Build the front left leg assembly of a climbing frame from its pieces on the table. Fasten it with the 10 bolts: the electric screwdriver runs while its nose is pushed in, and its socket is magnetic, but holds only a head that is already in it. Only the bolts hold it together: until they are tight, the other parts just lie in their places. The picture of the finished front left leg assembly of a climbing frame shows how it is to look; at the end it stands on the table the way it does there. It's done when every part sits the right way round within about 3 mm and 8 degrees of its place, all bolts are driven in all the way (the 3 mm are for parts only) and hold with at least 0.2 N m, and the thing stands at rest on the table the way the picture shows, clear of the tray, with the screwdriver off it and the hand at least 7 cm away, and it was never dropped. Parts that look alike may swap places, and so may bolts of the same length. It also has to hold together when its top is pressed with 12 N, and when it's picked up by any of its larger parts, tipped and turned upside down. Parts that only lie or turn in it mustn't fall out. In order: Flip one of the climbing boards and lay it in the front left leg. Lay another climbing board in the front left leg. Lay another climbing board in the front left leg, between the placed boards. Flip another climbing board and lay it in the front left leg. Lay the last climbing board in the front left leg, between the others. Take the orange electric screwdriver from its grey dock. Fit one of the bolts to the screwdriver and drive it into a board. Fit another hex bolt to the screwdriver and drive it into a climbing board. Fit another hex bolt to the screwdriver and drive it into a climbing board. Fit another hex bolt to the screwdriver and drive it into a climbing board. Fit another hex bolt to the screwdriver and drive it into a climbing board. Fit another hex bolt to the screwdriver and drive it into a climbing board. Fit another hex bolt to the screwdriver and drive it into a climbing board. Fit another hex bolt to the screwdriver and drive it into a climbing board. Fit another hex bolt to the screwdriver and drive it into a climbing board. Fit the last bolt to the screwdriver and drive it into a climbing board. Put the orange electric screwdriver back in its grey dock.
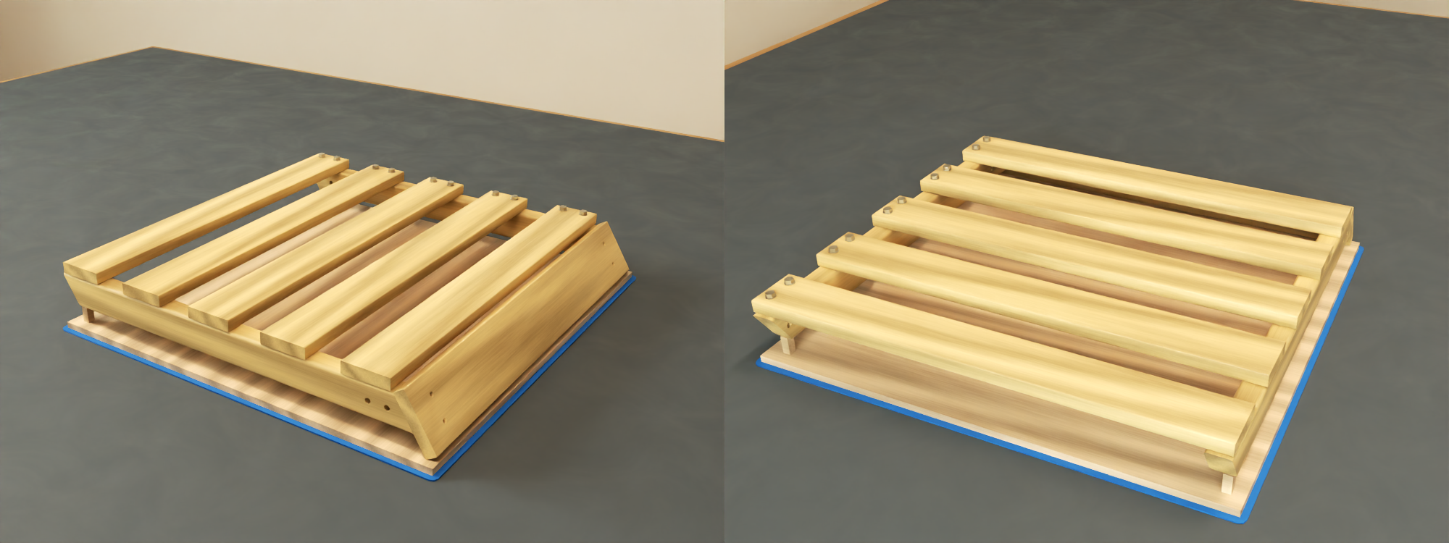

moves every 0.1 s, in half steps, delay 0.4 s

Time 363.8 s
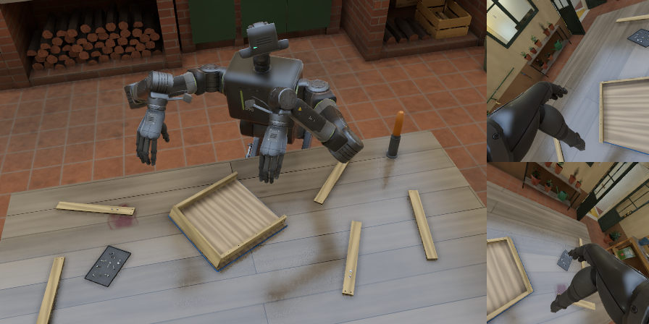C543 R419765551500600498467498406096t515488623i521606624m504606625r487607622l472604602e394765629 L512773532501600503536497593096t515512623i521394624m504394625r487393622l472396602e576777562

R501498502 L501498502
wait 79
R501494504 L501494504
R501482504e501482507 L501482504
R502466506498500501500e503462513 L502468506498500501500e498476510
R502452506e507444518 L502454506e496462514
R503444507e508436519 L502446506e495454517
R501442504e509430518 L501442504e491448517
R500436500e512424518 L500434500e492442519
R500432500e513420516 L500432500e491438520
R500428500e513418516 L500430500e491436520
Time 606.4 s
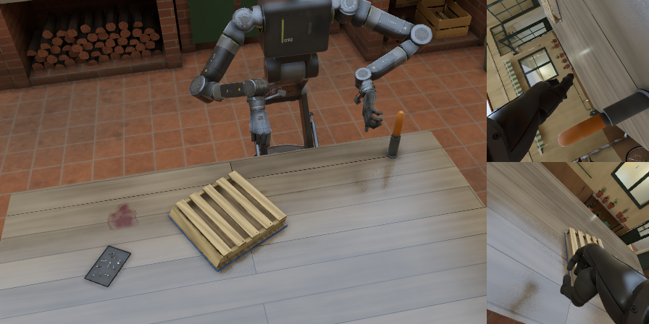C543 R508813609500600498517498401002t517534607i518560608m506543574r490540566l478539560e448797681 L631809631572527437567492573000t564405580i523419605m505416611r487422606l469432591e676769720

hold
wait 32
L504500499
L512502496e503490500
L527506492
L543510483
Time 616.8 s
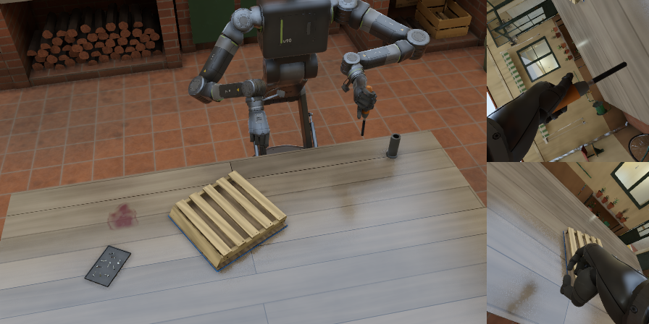C543 R506813608500600497517497401002t517534607i518560608m506543574r490540566l478539560e445797679 L617779616578526444560493580000t564403578i521454589m505462578r489464572l471451575e664762695

Li500502496r500500496 B523456500
Li500502496m500500495l500501499 B526452500
Li500502496 B528448501
Li500502496m500500495r500500496l500501498 B530445501
Li500502496 B531442501
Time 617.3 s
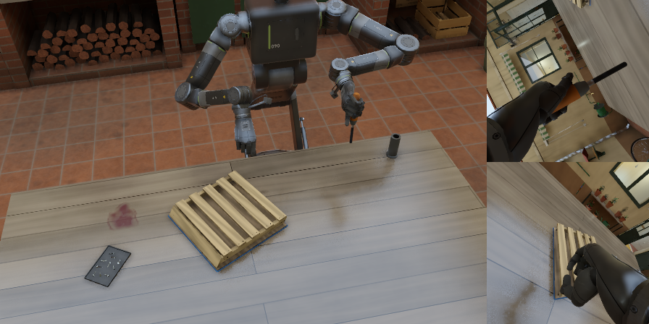C543 R492813597500600498517498401002t517534607i518560608m506543574r490540566l478539560e431797668 L602779605579526444560493580000t564403578i521456588m505463577r489465570l471452575e650762684

Li500502496m500500495 B532439501
Li500502496 B534436501
Lm499500495r499500496l500501499 B535434501
Li500502495m499500495 B535433500
Lm500500495 B536432501
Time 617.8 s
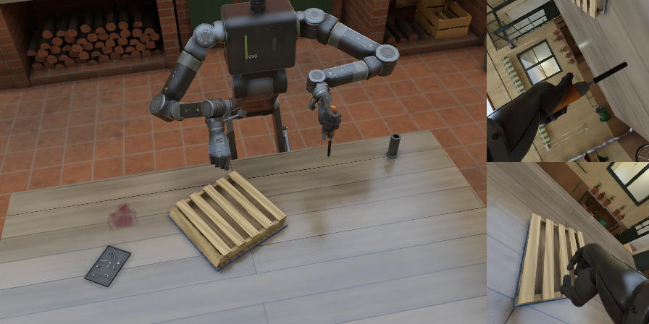C543 R467813577500600498517498401002t517534607i518560608m506543574r490540566l478539560e407797648 L578779586579526444559493580000t564403578i521457587m506464576r489466569l471453574e626762666

Lm500500495r500500496l500501498 B537432501
Li500502495m500500495 B537432501
Lm500500495 B536431501
Lm500500495r500500496 B536432501
Li500502495m500500495 B535435501
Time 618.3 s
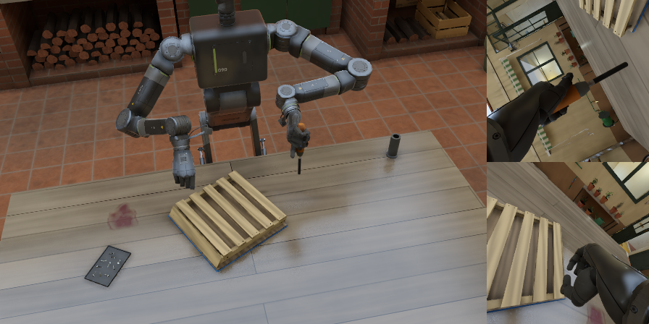C543 R437813554500600498517498402002t517534607i518560608m506543574r490540566l478539560e376797624 L548779563579526444559493580000t564403578i521459586m505466574r489467568l471454574e595762643

Lm500500495 B534436500
Lm500499495r499499496l500500498 B532439501
Lm500499495 B532440501
Li500502495m500499495r499499496 B530445501
Ll500500498 B528447500
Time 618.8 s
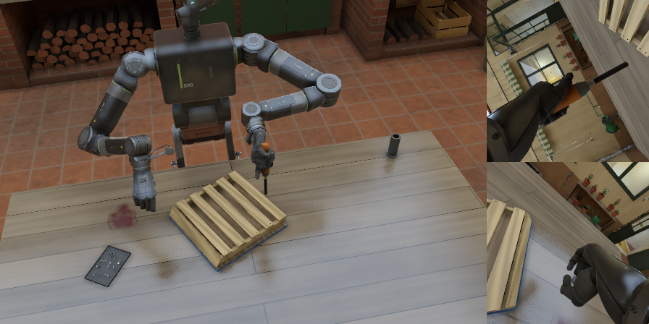C543 R406813529500600498518498402002t517534607i518560608m506543574r490540566l478539560e345797599 L516779538579525445559493581000t564403578i521460585m506467572r489468567l471455573e564762618

Lm499499495 B525452500
Lm499499495r500499496 B523456501
Ll500500498 B521460501
Lm500499495 B519464501
Lm500499495 B517469500
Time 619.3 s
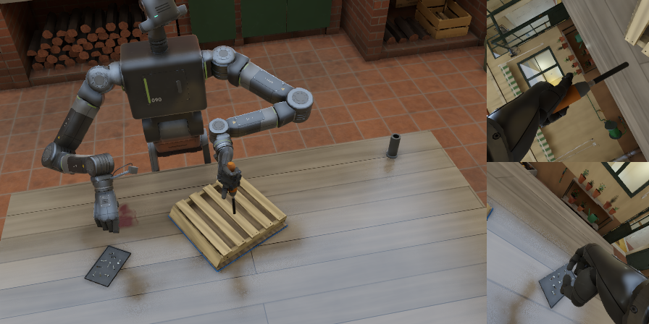C543 R379814507500600498518498402002t517534607i518560608m506543574r490540566l478539560e319797578 L490779517579525445559493581000t564403578i521462583m506468571r489469566l471456573e537762598

Li500501495l500500498 B514475500
Lm500499495r499499496 B510481500
B507486500
Li500501495m500499495l500500498 B504491500
hold
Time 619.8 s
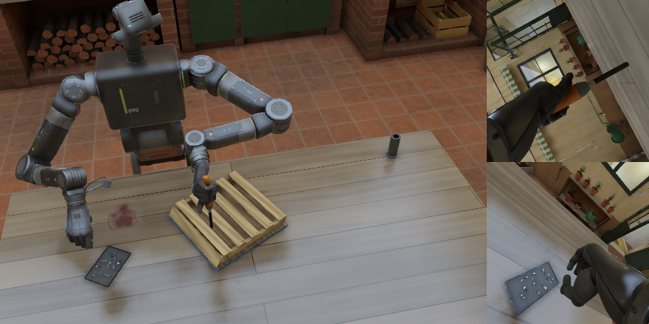C543 R361813493500600498518498402002t517534607i518560608m506543574r490540566l478539560e301797564 L472779503580525445558493581000t564403578i521462583m505468570r489469565l471456573e520762584

Lm500499495
Li500501495l500500498
hold
Lm500499495
Li500501495r500499496
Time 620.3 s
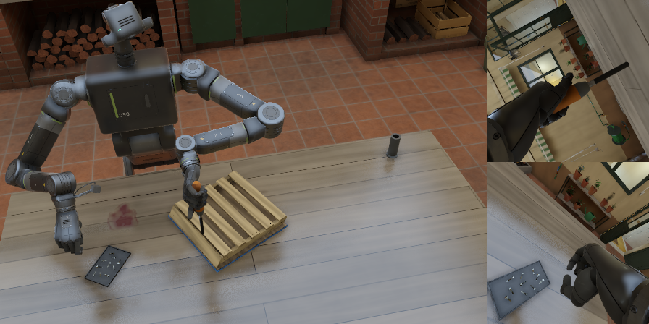C543 R356813489500600498518498402002t517534607i518560608m506543574r490540566l478539560e295797559 L466779499580525445558493581000t564403578i521462583m506468570r489469565l472457572e514762579

Ll500500498
hold
Li500501495m499499495
Lr499499496l500500498
hold
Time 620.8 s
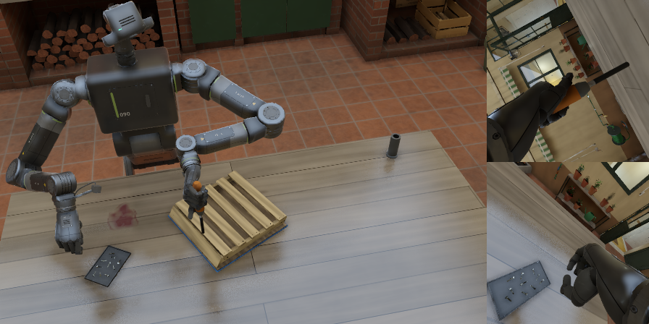C543 R356813489500600498518498402002t517534607i518560608m506543574r490540566l478539560e295797559 L467779499579526445558493581000t564403578i521463582m506469569r489469565l472457572e514762579

Li500501495m500499495
hold
Ll500500498
Lm500499495
Li500501495
hold
Ll500500498
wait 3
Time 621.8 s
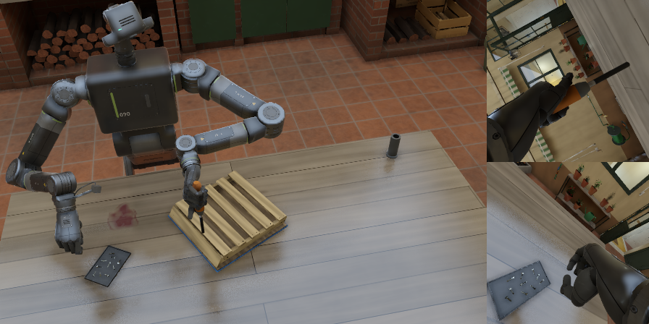C543 R356813489500600498518498402002t517534607i518560608m506543574r490540566l478539560e295797559 L466779499579526445558493581000t564403578i521463582m506469569r489470564l472457572e514762579

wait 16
R495516504
R491540505500502500500
R488566504
R488580504499502498500
R488572504
R491548505
R494522502
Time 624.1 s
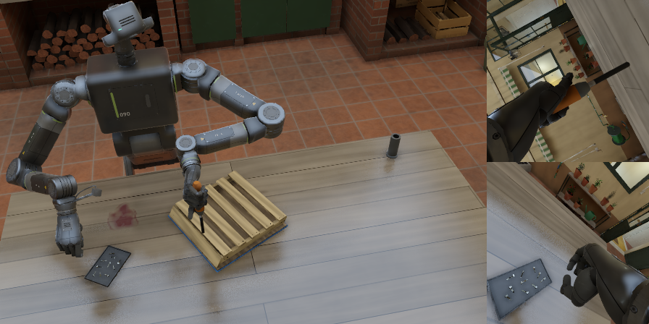C543 R355819489500600498517498402002t517534607i518560608m506543574r490540566l478539560e294798561 L467779499579526445558493581000t564403578i521464582m506469569r489470564l472458572e514762579

Lm500499495
hold
Li500501495
hold
hold
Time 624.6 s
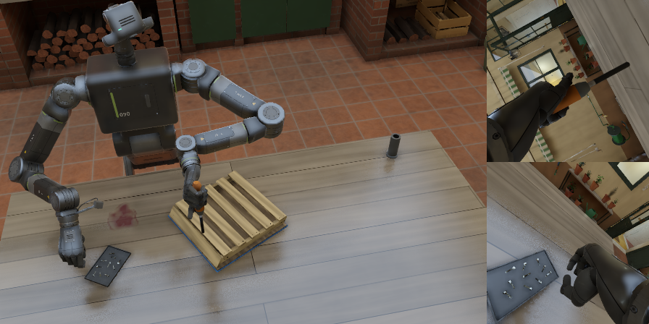C543 R353833490501600498517497401002t517534607i518560608m506543574r490540566l478539560e293802568 L466779499579526445558493581000t564403578i521464582m506469569r489470564l472458572e514762579

R501498502
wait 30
R501498502500502500500
R508498501498510501500
R520500499497518500500
R534512498496530501500
R543528499494540502500
R544548501494544499500
R537560501494540499500
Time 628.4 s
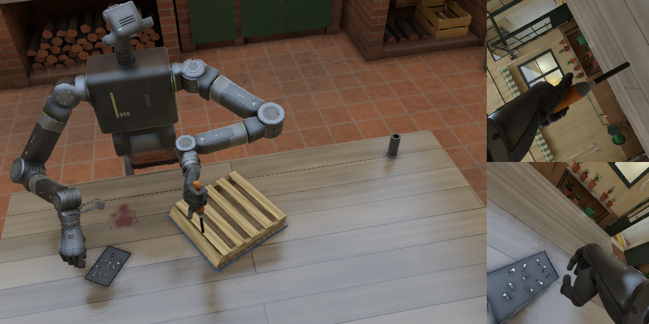C543 R354833490500600497512497401002t517534607i518560608m506543574r490540566l478539560e294803568 L466779499579525445558493581000t564403578i521464581m506469568r489470564l472458572e514762579

R526554500497530500500
R516536500498520501500
R507518499498510501500
hold
hold
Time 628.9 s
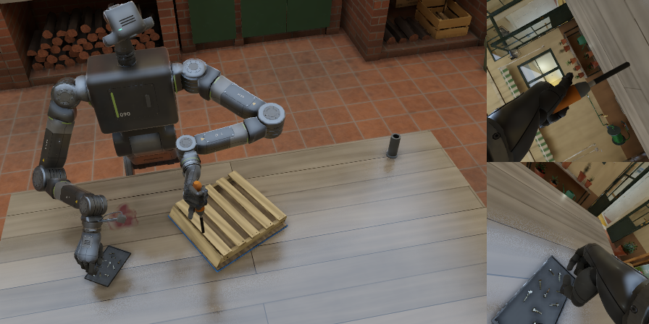C543 R363843490499600493479493402002t517534607i518560608m506543574r490540566l478539560e310812569 L467779499579526445558493581000t564403578i521464581m506469568r489470564l472458572e514762579

R498498501499500498500
hold
hold
R498496501
hold
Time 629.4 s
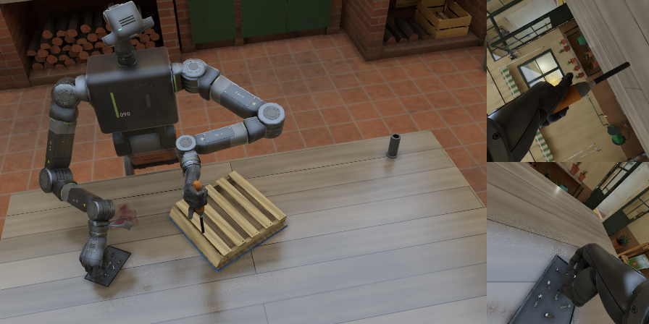C543 R365847490498600493473492404002t517534607i518560608m506543574r490540566l478539560e316814569 L467779499579526445558493581000t564403578i521464581m506469568r489470564l472458572e514762579

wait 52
R501500502500502500500
R504506499500506500500
R509512495500510500500
R512518496500512500500e524502491
R510518497500510500500
R504514499500506500500
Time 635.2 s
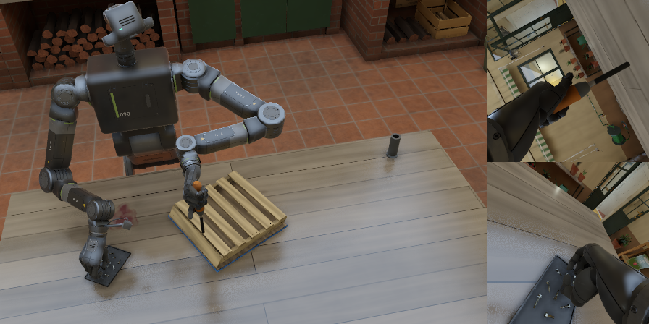C543 R365847490498600492472492404002t517534607i518560608m506543574r490540566l478539560e316815569 L467779499579526445558493581000t564403578i521464581m506469568r489470564l472458572e514762579

R501508502
hold
R500500503
hold
hold
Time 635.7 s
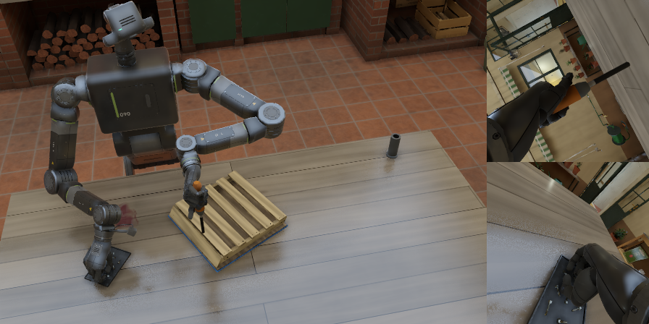C543 R367851489498600493465492407002t517534607i518560608m506543574r490540566l478539560e320815568 L467779499579526445558493581000t564403578i521464581m506469568r489470564l472458572e514762579

hold
R498500501
Rt501499500
hold
R498500501
hold
R498502501
Rt500502499i500498499r500500499l500500499
R498500501t500504498i500496498m500500497r500500497l501500497
Rt501506498i501494498
Rm500500497r500500497l501501497
R500500500t500503499m500500497r500500497l501500497
R498498501t499496502i499504502m500500502r500500502l500500502
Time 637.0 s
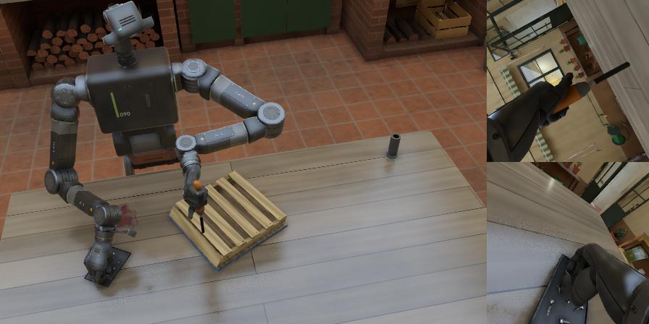C543 R367852489498600493465492407002t518535605i518559607m506543574r490540566l478539560e320815569 L467779499579526445558493581000t564403578i521464581m506469568r489470564l472458572e514762579

Rt499495503i499505503m500499503r500501503l500499504
hold
Ri499503502m500500502r500500502
Rm500501501
Rm500501501
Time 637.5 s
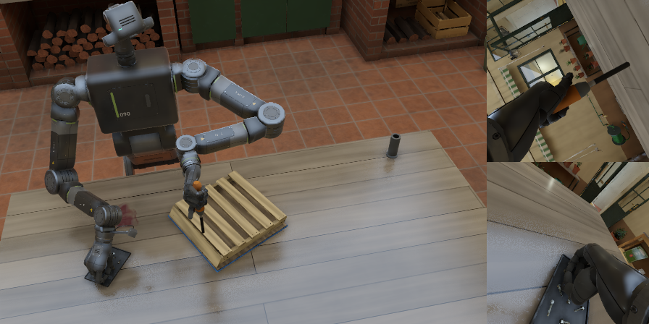C543 R367852489498600493465492407000t518539604i519555606m506543570r490540562l479539556e321815569 L467779499579526445558493581000t564403578i521464581m506469568r489470564l472458572e514762579

Rt500504501i500496501
hold
Ri501495500
Rt500503500i501495500
R500500503t500503500
Rt500500499i500499499
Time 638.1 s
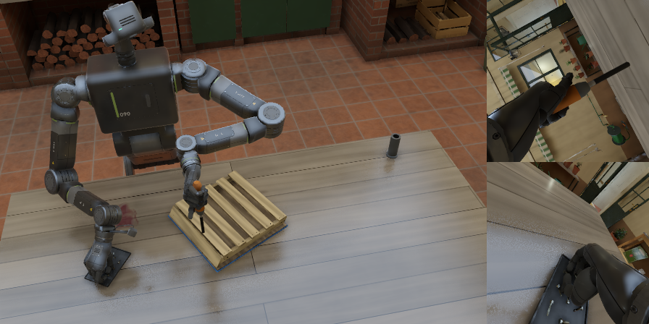C543 R367852489498600493465492407000t517538606i518557608m507543574r490540566l479539560e320815569 L467779499579526445558493581000t564403578i521464581m506469568r489470564l472458572e514762579

R500502503t500502497i500497497m500500499r500501498l500501498
Rt501504497i501496497m500500497r500500497l500500497
Ri501495497
Rt501505498m500500497r500500497l501500497
R498500501m500500497r500500497
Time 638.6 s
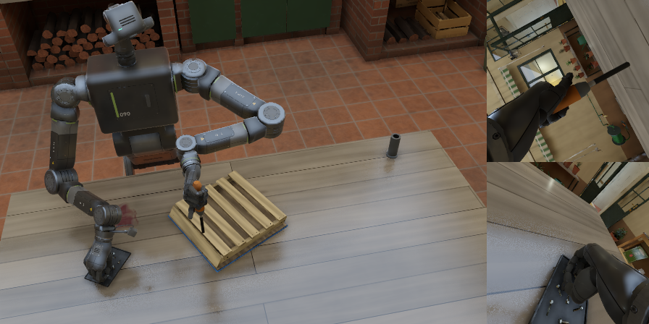C543 R367852489498600493465492407000t517540607i519553608m507543574r490540566l479539560e320815569 L467779499579526445558493581000t564403578i521464581m506469568r489470564l472458572e514762579

Rm500500497r500500497l501501498e522514521
Rt501503499i501496498m500500497r500500497l500500498
Rt500502499m500500497l500501498
Rm500501498r499501499
Rr499502500l500501500
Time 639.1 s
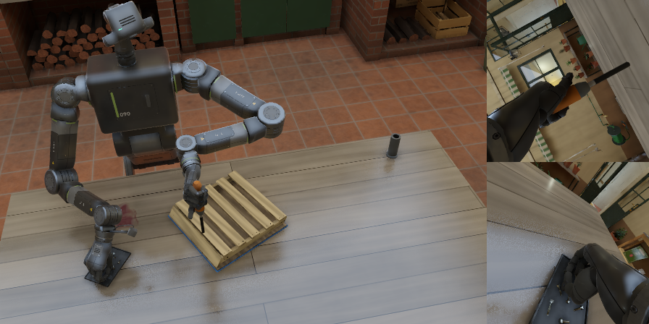C543 R367852489498600493465492407000t518540605i519553607m507543569r491540561l479539555e321815569 L467779499579526445558493581000t564403578i521464581m506469568r489470564l472458572e514762579

hold
Rm500500501
hold
hold
R498498501t501503499 L497492503
R498494501 L495484504
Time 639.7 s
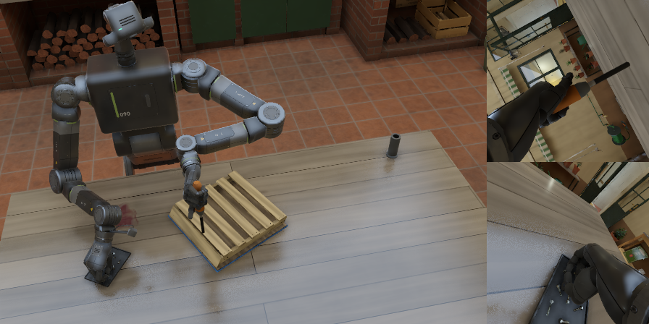C543 R367852489498600493465492407000t518540605i520553607m507544566r490542559l479541554e323817571 L467779499579526445558493581000t564403578i521464581m506469568r489470564l472458572e514762579

R498488501 L487488503
R498482501500498497500i500497498 L474502500500502503500
R497478505502490490500 L455530498499504508500
R494478512504480479500t500504499i500496498m500500499r500500499 L438556499498504514500
R492480519504470466500t501505498i501495497m500500498l500500499 L417562502495508522500
R492478525502460455500r500501498l500501498 L399552502491514533500i500501495e456552474
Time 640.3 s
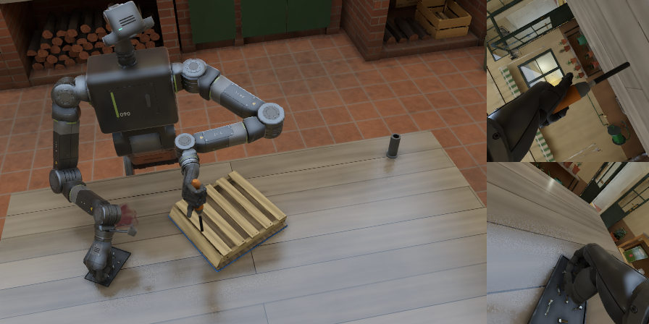C543 R367851489498600493465493407000t518540606i520553607m507544567r490542559l479541554e323817571 L465778499579526445559493581000t564403578i521464581m506469568r489470564l472458572e513761579

R491482527502458445500i501494496m500501498r500501498 L392536499490516542500
R493488526501464438500t500505497m500501498r500501498 L389530496489518544500
R493494523502472435500l500500499 L397532496491518543500m499499495l500500498e456548489
R495500522502478435500r500501499 L409538496491518540500
R494502518500482439500m500500499e458482531 L419548495491516540500
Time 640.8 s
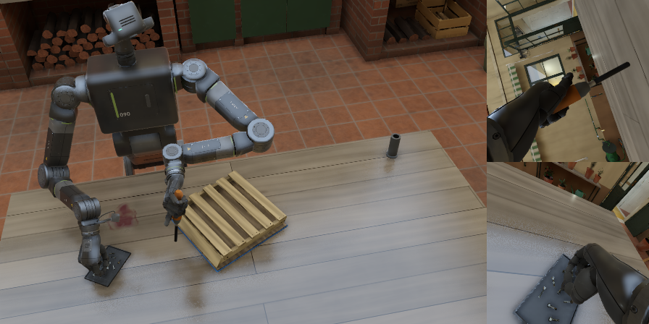C543 R366847492525597498488501401000t518540606i519553608m507544565r490542558l478541552e311816576 L446791499569537437564509576000t564403578i521464581m506469568r489470564l472458572e504772572

R494502515500488446500 L424566494493516539500i500501495
R496502511499492457500 L428576493492516535500e463554514
R498500507499496473500 L438574493494512528500m500499495r500499496
R501500502499498486500 L451560493495508519500
L468538495
